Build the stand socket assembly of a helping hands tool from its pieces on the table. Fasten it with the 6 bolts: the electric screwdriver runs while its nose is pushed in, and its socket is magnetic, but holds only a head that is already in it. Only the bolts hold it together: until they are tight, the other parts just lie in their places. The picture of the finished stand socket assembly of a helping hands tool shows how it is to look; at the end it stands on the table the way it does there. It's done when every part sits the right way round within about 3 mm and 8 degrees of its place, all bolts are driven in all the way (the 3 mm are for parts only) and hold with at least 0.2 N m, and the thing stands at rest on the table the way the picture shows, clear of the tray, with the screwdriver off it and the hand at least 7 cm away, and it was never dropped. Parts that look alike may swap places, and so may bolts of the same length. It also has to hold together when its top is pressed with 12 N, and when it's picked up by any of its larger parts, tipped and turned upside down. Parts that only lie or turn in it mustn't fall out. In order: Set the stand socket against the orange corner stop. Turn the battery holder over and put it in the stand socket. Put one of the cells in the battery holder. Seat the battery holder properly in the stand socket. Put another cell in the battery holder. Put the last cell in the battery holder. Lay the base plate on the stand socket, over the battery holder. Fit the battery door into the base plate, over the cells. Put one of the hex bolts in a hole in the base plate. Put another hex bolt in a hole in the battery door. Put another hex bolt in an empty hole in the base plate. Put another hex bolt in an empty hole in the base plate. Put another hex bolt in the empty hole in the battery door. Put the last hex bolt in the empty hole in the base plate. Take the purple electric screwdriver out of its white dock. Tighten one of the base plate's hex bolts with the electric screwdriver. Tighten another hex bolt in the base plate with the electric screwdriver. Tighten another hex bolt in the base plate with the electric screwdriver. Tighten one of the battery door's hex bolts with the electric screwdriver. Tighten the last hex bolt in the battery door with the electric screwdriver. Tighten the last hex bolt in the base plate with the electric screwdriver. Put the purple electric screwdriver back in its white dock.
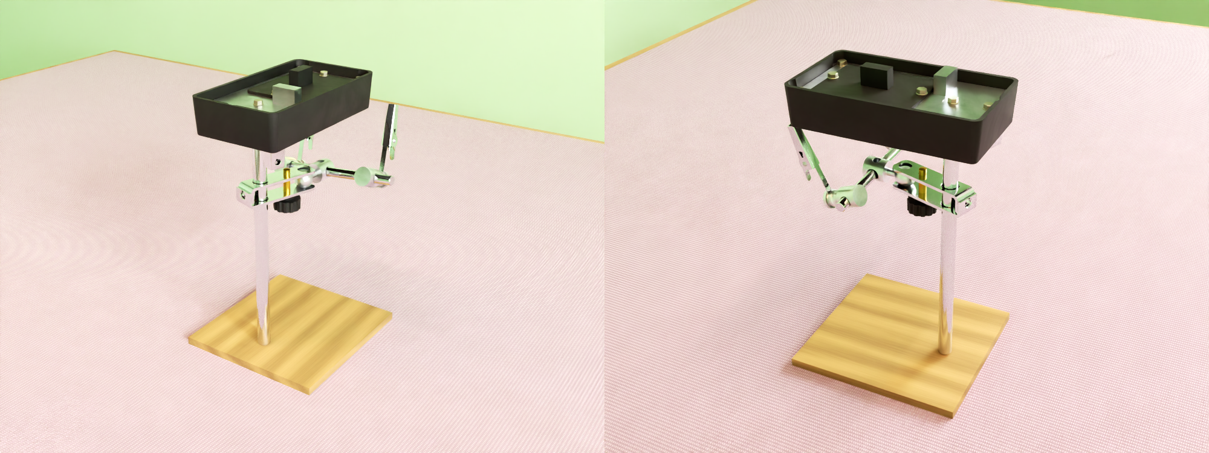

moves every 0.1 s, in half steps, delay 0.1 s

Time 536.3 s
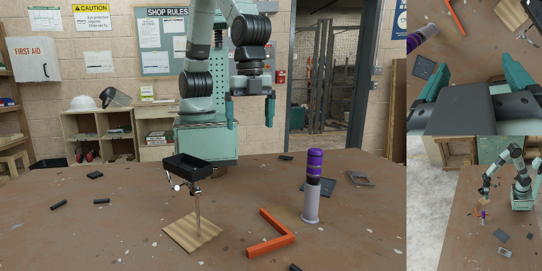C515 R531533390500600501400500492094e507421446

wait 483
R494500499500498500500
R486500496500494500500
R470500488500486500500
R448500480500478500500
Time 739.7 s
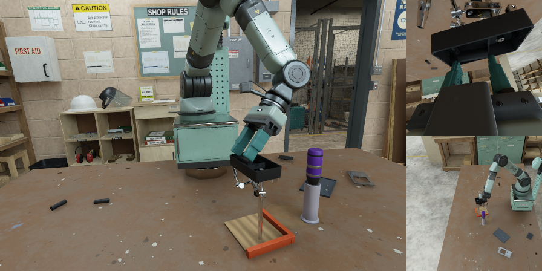C515 R522548374442576471535491407047e514439419

hold
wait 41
R500500503
R500502503503500500500
R501504502507500502500
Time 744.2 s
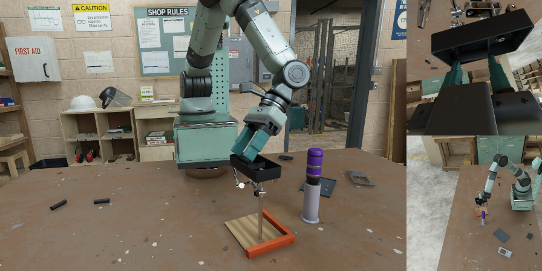C515 R522548375442576471535491407047e514439419

R500506500508500504500
R500508500508500504500
R500500500500500500500
hold
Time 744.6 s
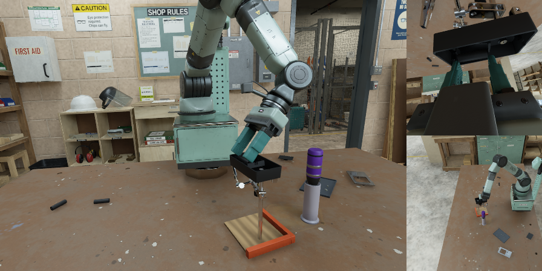C515 R523548375440576475535498407047e515440418

hold
hold
hold
hold
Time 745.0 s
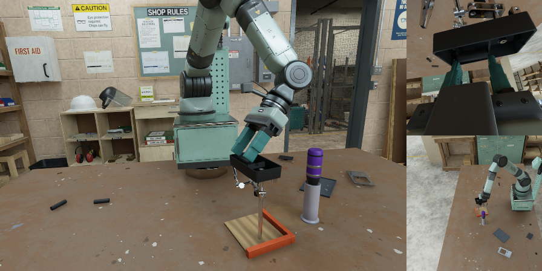C515 R523548375440576474535495407047e515440418

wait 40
R500500500499500498500
R502498499496500498500
R502498496496500498500
R500498497496500498500
R500498497497500497500
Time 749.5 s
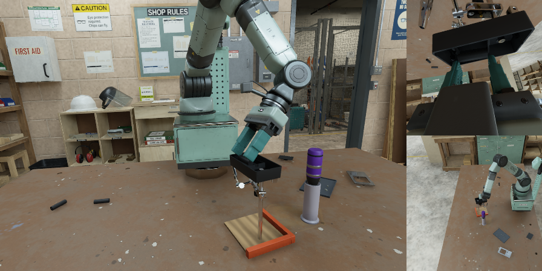C515 R523548374441576472535493407047e515439419

hold
hold
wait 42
R498502501
hold
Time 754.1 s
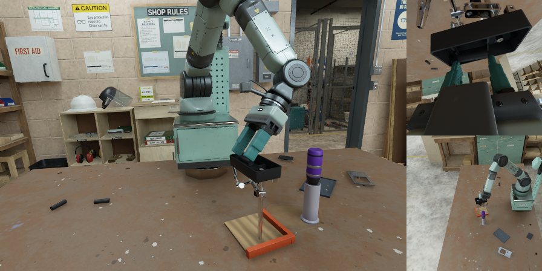C515 R523548374442576471535492407047e514439419

R498504501503500500500
R500506500507500502500
R502506499508500504500
R502506499511500504500
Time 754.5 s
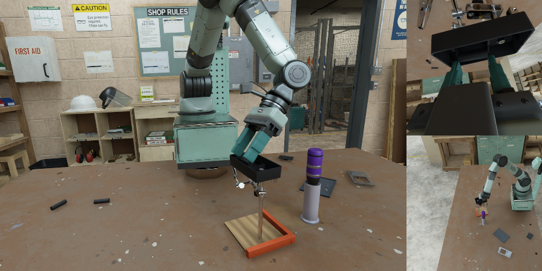C515 R523549374441577474535496407047e514440418

R502504499508500504500
R500506500
R500506500501500502500
R500506500
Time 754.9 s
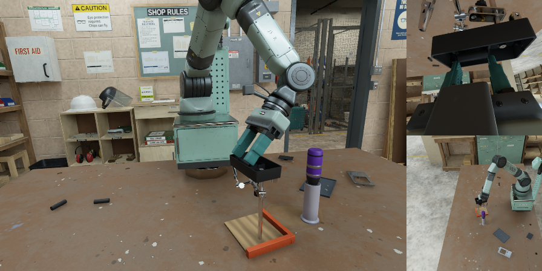C515 R523550374440576477535500406047e515442416

R500506500
R500506500
R500500500
hold
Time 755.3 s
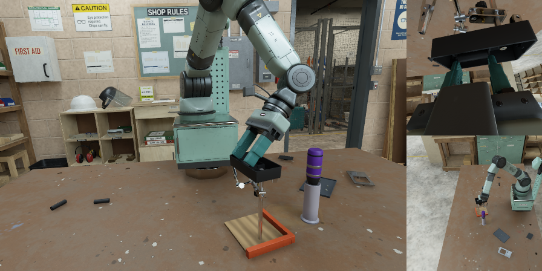C515 R523550374439576477535500406047e515442416

hold
hold
hold
hold
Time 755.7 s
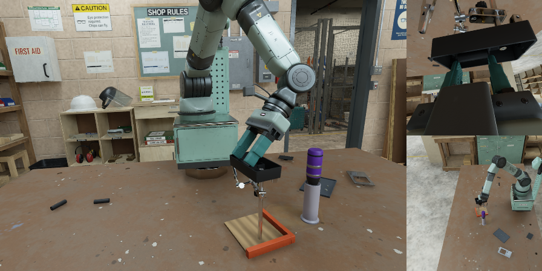C515 R523550374440576477535500406047e515442416

hold
hold
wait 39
R500504500
R499506498
